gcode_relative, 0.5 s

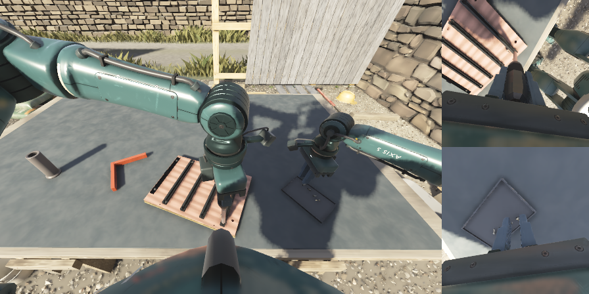R 451 -282 55, 0 4 -100, 100 8 0, 16. L 310 -8 184, 0 -1 -100, -98 -20 0, 30. Base. Head 0 43. Camera 113 0 510, 73 0 -68, 0 -100 0

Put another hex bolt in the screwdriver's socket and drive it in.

T1 G91 G1 X1.4 Y-3.9 Z-8.9 A-1.3 B0.2 C0.2 S16.1
T2 G91 G1 X0.1 Y-0.2 Z-0.3 A0.0 B0.0 C0.0 S0.0
